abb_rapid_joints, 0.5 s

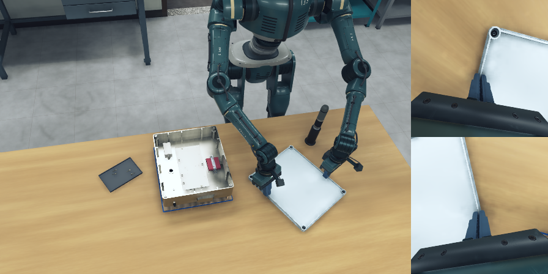R joints 61 16 -83 45 70 -55 3, 614 -146 783, 23 12 -97, 47 -88 0, 3. L joints 62 8 -82 36 71 -70 59, 577 124 780, 0 0 -100, 47 -88 0, 3. Torso joints 461. Base. Camera 1215 -564 1978, -60 15 -79, 20 98 4
T_ROB_R: MoveAbsJ [61.1,16.1,-82.6,45.0,69.5,-55.0,2.8], vmax, fine, tool0;
T_ROB_R: g_MoveTo 2.5;
T_ROB_L: MoveAbsJ [62.4,7.5,-82.4,36.2,70.5,-70.3,58.5], vmax, fine, tool0;
T_ROB_L: g_MoveTo 2.6;
Set_torso [461.1];
Set_base [0.0,0.0,0.0];

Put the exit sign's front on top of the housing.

T_ROB_R: MoveAbsJ [62.9,19.2,-82.3,51.7,68.6,-58.3,6.3], vmax, fine, tool0;
T_ROB_R: g_MoveTo 0.0;
T_ROB_L: MoveAbsJ [64.2,11.0,-81.9,43.8,70.1,-73.8,62.0], vmax, fine, tool0;
T_ROB_L: g_MoveTo 0.0;
Set_base [0.0,-0.1,0.0];
